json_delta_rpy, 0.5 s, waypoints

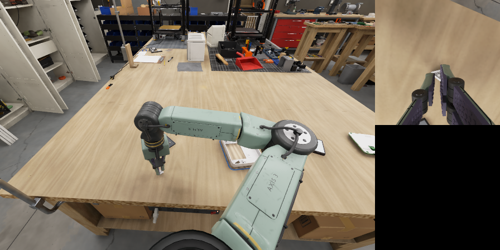R 565 126 50, 0 1 -100, -34 94 1, 8. Base. Camera 240 4 558, 75 3 -66, 5 -100 0

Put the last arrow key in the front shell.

{"arm": {"position": {"x": -0.4, "y": 0.1, "z": -19.9}, "rotation": {"roll": -0.5, "pitch": -0.4, "yaw": 17.1}, "grip": 0.08}, "base": {"forward": -0.1, "left": -0.1, "turn_left": 0.0}}
